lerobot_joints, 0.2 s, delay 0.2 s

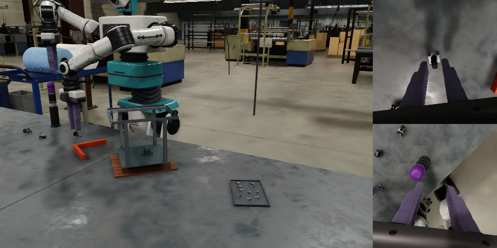R joints 138 54 -124 125 -64 81 104, 350 -229 277, 0 0 -100, -69 -73 0, 44. L joints 90 13 -113 94 -92 67 -98, 417 26 48, 0 0 -100, -1 100 0, 26. Torso joints 369. Base. Camera 1128 1252 459, -74 -61 -29, -64 77 0
{"right_j1.pos": 138.2, "right_j2.pos": 53.7, "right_j3.pos": -123.9, "right_j4.pos": 125.0, "right_j5.pos": -64.0, "right_j6.pos": 81.2, "right_j7.pos": 104.2, "right_grip.pos": 34, "left_j1.pos": 89.7, "left_j2.pos": 13.2, "left_j3.pos": -112.9, "left_j4.pos": 94.0, "left_j5.pos": -92.0, "left_j6.pos": 67.3, "left_j7.pos": -97.9, "left_grip.pos": 20, "t1.pos": 368.9, "forward.pos": 0.0, "left.pos": 0.0, "turn_left.pos": 0.0}

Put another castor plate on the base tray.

{"right_j1.pos": 138.2, "right_j2.pos": 53.7, "right_j3.pos": -123.9, "right_j4.pos": 125.0, "right_j5.pos": -64.0, "right_j6.pos": 81.2, "right_j7.pos": 104.2, "right_grip.pos": 34, "left_j1.pos": 87.4, "left_j2.pos": 12.4, "left_j3.pos": -114.1, "left_j4.pos": 92.1, "left_j5.pos": -93.8, "left_j6.pos": 65.6, "left_j7.pos": -98.1, "left_grip.pos": 20, "t1.pos": 368.9, "forward.pos": 0.0, "left.pos": 0.0, "turn_left.pos": 0.0}
